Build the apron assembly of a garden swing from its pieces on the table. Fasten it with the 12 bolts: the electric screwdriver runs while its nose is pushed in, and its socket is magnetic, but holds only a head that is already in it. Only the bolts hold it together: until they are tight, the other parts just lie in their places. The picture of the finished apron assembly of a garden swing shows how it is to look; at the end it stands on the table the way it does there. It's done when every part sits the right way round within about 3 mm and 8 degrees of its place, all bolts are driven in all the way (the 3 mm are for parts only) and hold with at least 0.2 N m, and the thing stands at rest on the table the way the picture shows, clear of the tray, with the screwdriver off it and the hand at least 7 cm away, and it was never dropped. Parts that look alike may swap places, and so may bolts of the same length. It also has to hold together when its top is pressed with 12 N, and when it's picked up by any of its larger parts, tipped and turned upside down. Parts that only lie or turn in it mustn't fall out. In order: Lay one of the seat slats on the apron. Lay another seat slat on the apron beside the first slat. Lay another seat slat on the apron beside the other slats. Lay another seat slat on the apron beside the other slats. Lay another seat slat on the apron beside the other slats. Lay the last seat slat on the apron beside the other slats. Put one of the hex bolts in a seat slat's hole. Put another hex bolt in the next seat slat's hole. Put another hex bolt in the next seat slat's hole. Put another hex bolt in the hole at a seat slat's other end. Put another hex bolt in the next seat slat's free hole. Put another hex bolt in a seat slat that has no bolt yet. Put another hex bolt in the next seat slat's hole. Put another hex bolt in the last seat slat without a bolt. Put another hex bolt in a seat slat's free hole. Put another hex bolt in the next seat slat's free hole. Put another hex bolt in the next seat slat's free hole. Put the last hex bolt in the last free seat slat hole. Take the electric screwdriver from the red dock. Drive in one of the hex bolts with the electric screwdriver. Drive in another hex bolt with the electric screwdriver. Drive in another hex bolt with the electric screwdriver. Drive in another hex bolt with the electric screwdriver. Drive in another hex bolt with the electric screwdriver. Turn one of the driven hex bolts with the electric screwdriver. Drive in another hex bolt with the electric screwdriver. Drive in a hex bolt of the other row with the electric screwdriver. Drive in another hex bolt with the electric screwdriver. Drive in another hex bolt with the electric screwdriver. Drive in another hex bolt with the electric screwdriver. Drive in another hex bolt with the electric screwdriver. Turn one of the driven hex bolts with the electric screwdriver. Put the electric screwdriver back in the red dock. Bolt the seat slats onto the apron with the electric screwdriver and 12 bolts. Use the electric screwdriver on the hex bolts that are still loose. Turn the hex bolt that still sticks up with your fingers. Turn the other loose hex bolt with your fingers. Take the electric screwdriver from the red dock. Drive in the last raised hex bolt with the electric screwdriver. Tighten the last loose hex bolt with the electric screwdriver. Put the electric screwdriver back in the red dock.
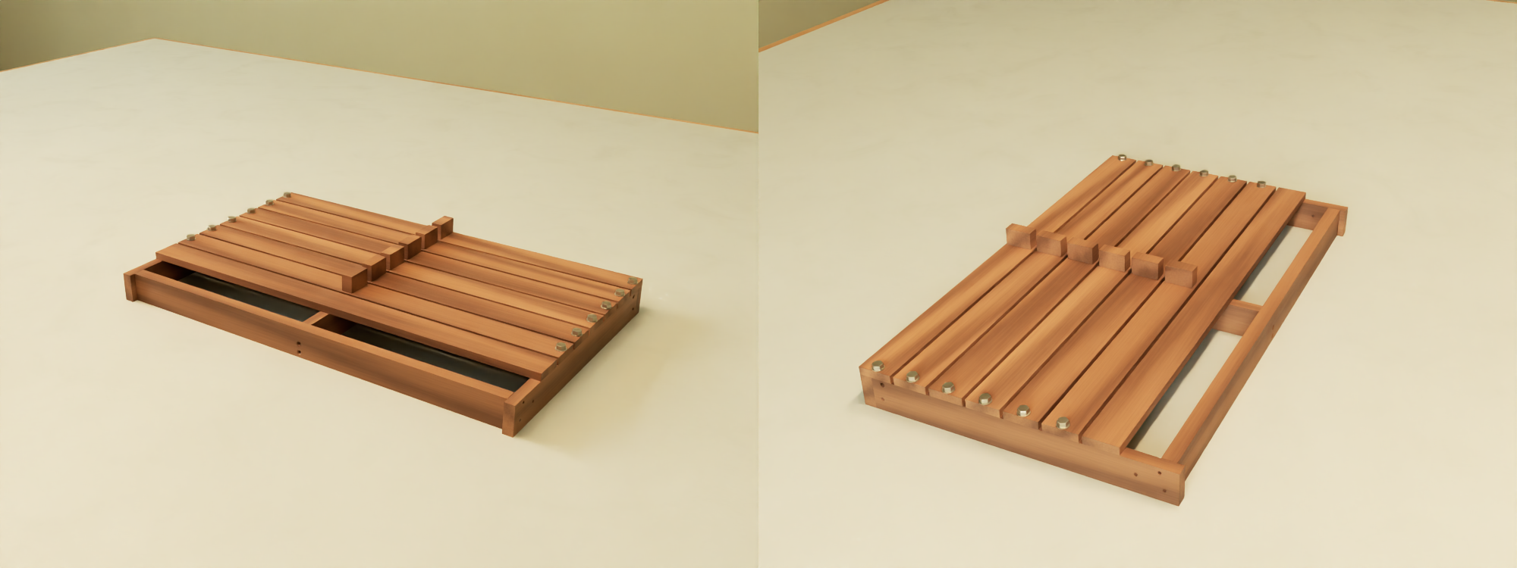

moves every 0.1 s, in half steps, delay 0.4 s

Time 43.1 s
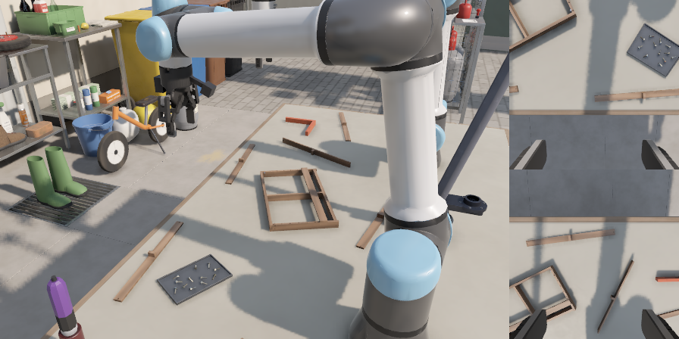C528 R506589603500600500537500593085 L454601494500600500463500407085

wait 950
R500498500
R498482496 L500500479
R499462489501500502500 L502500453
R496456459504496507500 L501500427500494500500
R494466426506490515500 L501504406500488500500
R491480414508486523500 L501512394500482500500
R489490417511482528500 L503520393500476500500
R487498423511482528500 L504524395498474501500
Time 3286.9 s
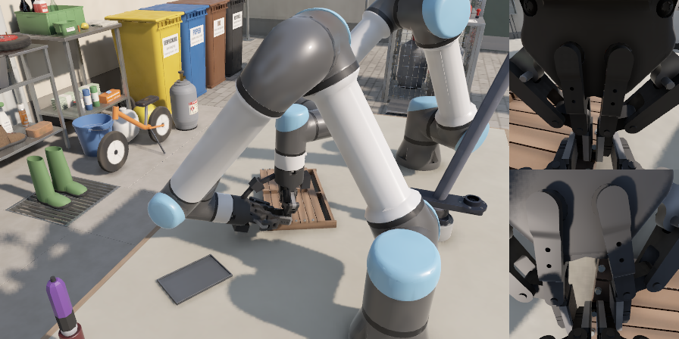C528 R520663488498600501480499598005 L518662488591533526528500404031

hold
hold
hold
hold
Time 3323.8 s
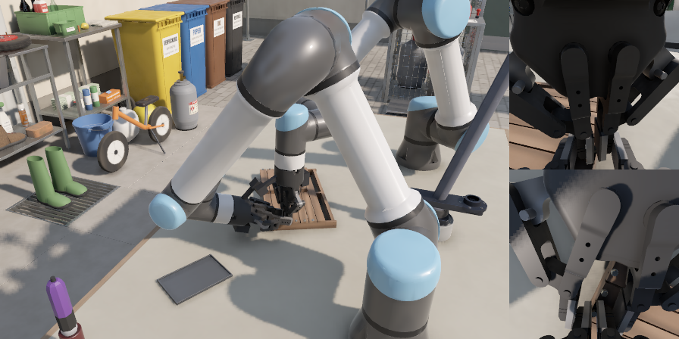C528 R520663488498600499453500588005 L518662488590534527529500404033

hold
hold
hold
hold
hold
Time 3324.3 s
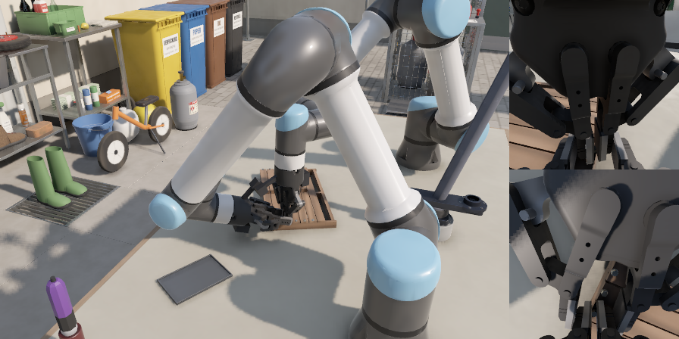C528 R520663488498600499453500588005 L518662488590534527529500404033

hold
hold
hold
hold
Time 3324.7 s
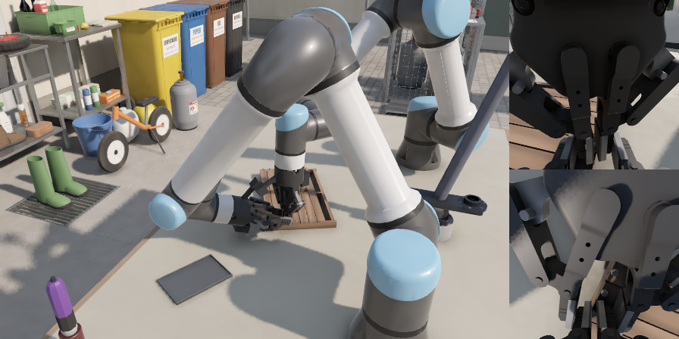C528 R520663488498600500453500588005 L518662488590534527529500404033

hold
hold
hold
hold
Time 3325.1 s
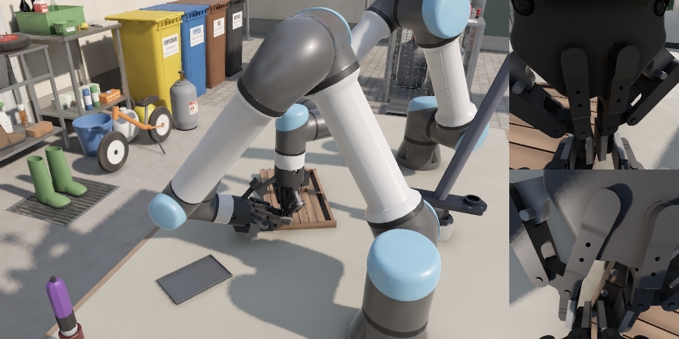C528 R520663488498600500453500588005 L518662488590534527529500404033

hold
hold
hold
hold
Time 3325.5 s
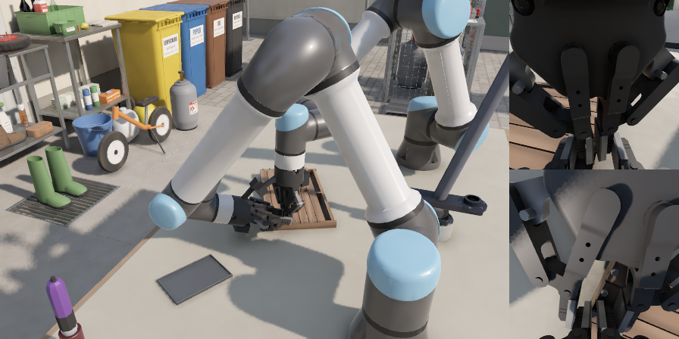C528 R520663488498600499453500588005 L518662488590534527529500404033

hold
hold
hold
hold
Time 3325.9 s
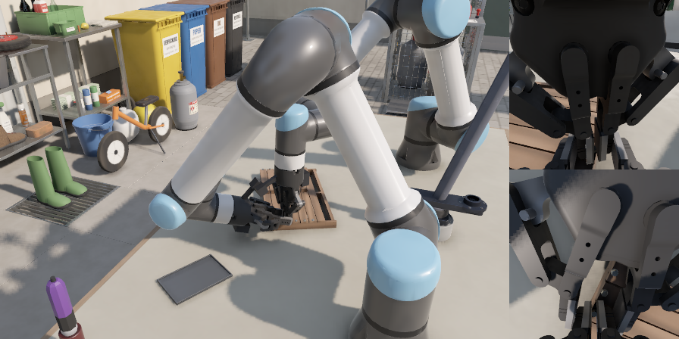C528 R520663488498600499453500588005 L518662488590534527529500404033

hold
hold
hold
hold
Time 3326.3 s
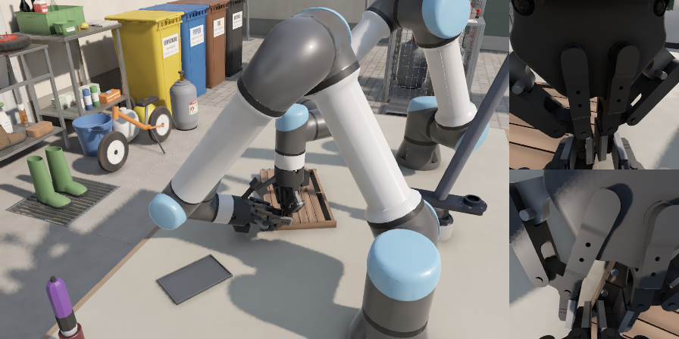C528 R520663488498600500453500588005 L518662488590534527529500404033

hold
hold
hold
hold
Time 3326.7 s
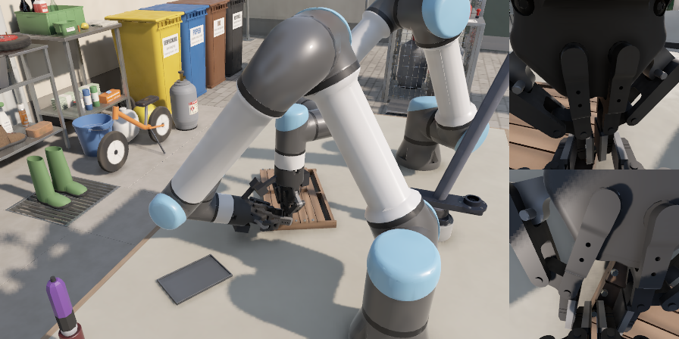C528 R520663488498600499453500588005 L518662488590534527529500404033

hold
hold
hold
hold
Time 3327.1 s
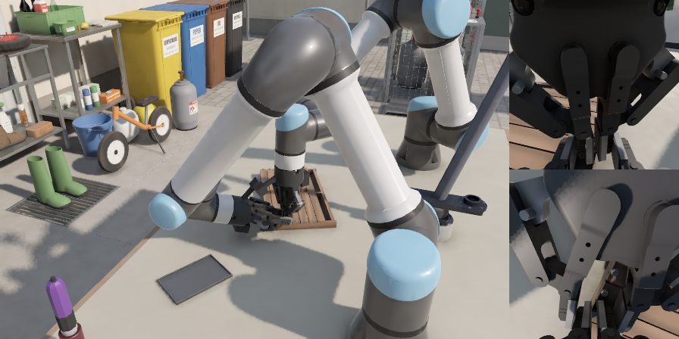C528 R520663488498600500453499588005 L518662488590534527529500404033

hold
hold
hold
hold
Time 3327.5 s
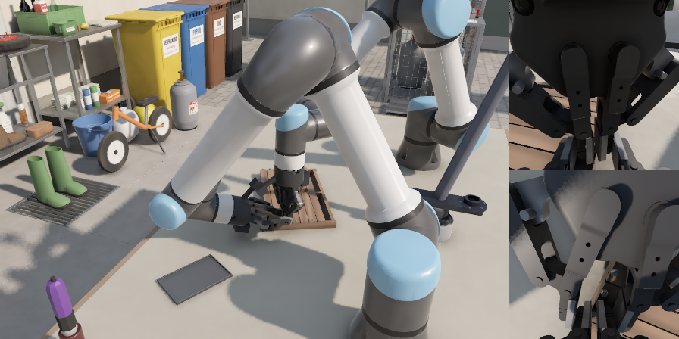C528 R520663488498600499453500588005 L518662488590534527529500404033

hold
hold
hold
hold
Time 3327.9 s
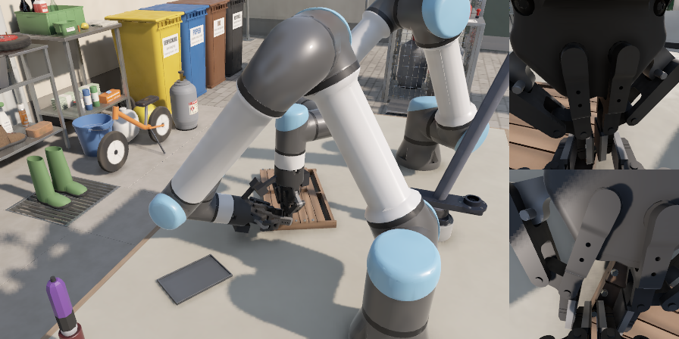C528 R520663488498600499453500588005 L518662488590534527529500404033

hold
hold
hold
hold
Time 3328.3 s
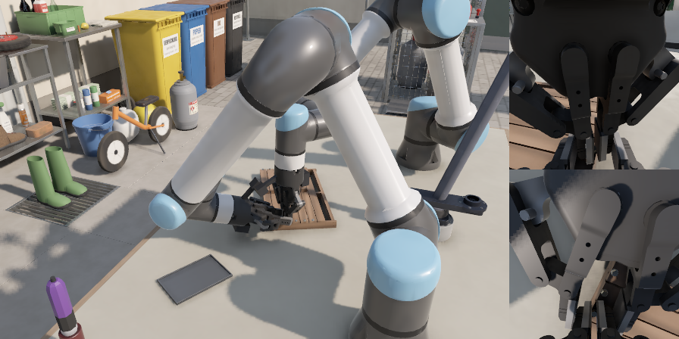C528 R520663488498600499453500588005 L518662488590534527529500404033

hold
hold
hold
hold
